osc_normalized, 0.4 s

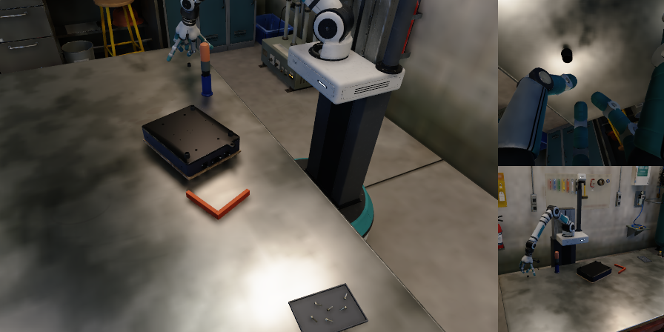R 429 -564 67, 7 -29 -95, 22 -93 30, 28, tips 0 -22 147, 112 -36 129, 13 18 147, -13 17 147, -112 -36 130. Base. Camera 875 1030 773, -34 -68 -65, -91 42 2

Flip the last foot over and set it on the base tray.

[0.000, 0.121, -0.180, 0.388, 0.050, -0.307, 0.65, 0.000, 0.000, 0.000, 0.000, 0.000, 0.000, 0.000, 0.000, 0.000, 0.000, 0.000, 0.000, 0.000, 0.000, 0.000, 0.000, 0.000, 0.000]
